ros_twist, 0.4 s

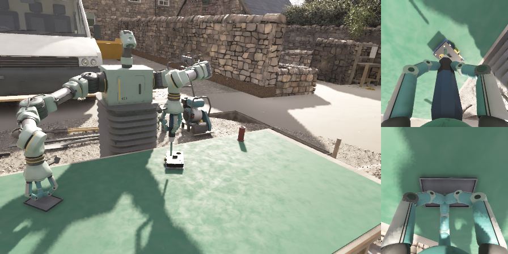R 557 -503 22, 0 1 -100, 99 17 0, 0, tips 0 -8 132, 7 4 132, -6 4 131. L 526 61 210, -2 1 -100, -65 -76 1, 26, tips 0 22 144, 17 -8 144, -19 -10 144. Base. Camera 1522 -455 650, -80 49 -35, 50 86 7

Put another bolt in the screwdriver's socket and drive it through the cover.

right_twist: {linear: {x: -0.003, y: 0.007, z: 0.033}, angular: {x: 0.02, y: -0.01, z: 0.17}}
right_gripper: {position: 0.000}
right_thumb: {thumb_x: 0.000, thumb_y: 0.000, thumb_z: 0.000}
right_index: {index_x: 0.000, index_y: 0.000, index_z: 0.000}
right_middle: {middle_x: 0.000, middle_y: 0.000, middle_z: 0.000}
left_twist: {linear: {x: 0.003, y: -0.023, z: 0.031}, angular: {x: -0.09, y: 0.03, z: 0.09}}
left_gripper: {position: 0.011}
left_thumb: {thumb_x: 0.000, thumb_y: 0.000, thumb_z: 0.000}
left_index: {index_x: 0.000, index_y: 0.000, index_z: 0.000}
left_middle: {middle_x: -0.002, middle_y: 0.004, middle_z: 0.000}
cmd_vel: {linear: {x: 0.000, y: 0.000}, angular: {z: 0.000}}
